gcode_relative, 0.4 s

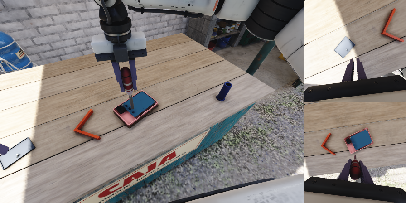R 482 0 257, 1 -1 -100, -1 -100 1, 30. L 397 451 129, 0 0 -100, 1 -100 0, 11. Base. Camera 146 -15 557, 64 -13 -76, -20 -98 0

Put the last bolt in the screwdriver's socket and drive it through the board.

T1 G91 G1 X-5.2 Y4.1 Z0.2 A0.0 B0.0 C0.0 S0.5
T2 G91 G1 X2.0 Y2.7 Z-3.1 A0.1 B1.5 C0.0 S11.0
